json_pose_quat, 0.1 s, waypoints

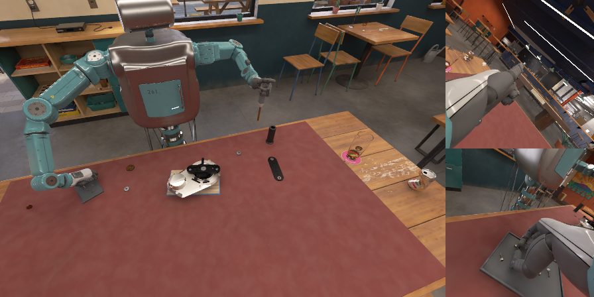R 332 -432 -1, -26 -7 -96, -47 88 6, 4, tips 18 33 106, 18 60 108, 6 43 74. L 364 413 368, 77 -64 1, -64 -77 -1, 0, tips 65 -95 79, 22 -45 78, 5 -44 76. Base. Camera 1103 17 850, -67 21 -71, 29 96 1
{"right": {"position": [0.332, -0.432, -0.001], "rotation": [0.136, 0.243, -0.961, 0.003], "gripper": 0.004, "thumb": [0.018, 0.033, 0.106], "index": [0.018, 0.060, 0.108], "middle": [0.006, 0.043, 0.074]}, "left": {"position": [0.364, 0.413, 0.368], "rotation": [0.239, 0.662, -0.242, 0.667], "gripper": 0.000, "thumb": [0.065, -0.095, 0.079], "index": [0.022, -0.045, 0.078], "middle": [0.005, -0.044, 0.076]}, "base": [0.000, 0.000, 0.000]}

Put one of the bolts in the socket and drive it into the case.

{"right": {"position": [0.331, -0.432, -0.002], "rotation": [0.134, 0.248, -0.959, 0.001], "gripper": 0.000, "thumb": [0.018, 0.038, 0.104], "index": [0.019, 0.055, 0.105], "middle": [0.006, 0.043, 0.071]}, "left": {"rotation": [0.245, 0.662, -0.245, 0.665], "thumb": [0.064, -0.096, 0.079], "index": [0.023, -0.044, 0.073], "middle": [0.005, -0.045, 0.072]}}
